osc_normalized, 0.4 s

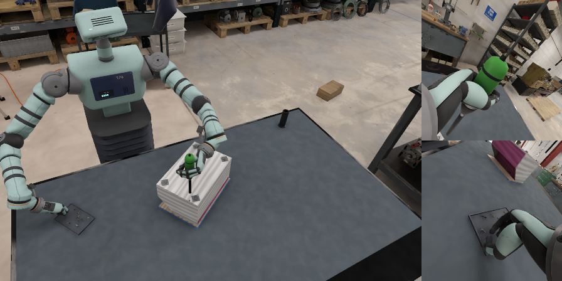R 435 -363 22, -22 0 -97, 39 92 -9, 1, tips 15 29 91, 15 49 92, 6 36 62. L 684 104 362, -9 -97 -22, -99 7 10, 0, tips 13 -36 102, 18 -40 104, 4 -38 102. Base. Camera 1314 -112 1151, -64 34 -69, 42 90 5

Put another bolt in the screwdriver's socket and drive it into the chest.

[-0.017, 0.051, -0.048, 0.060, -0.025, 0.080, 0.98, 0.000, 0.000, 0.000, 0.000, 0.000, 0.000, 0.000, 0.000, 0.000, 0.000, 0.000, 0.000, 0.000, 0.000, 0.000, 1.00, 0.000, 0.000, 0.000, 0.000, 0.000, 0.000, 0.000, 0.000, 0.000, 0.000, 0.000, 0.000]
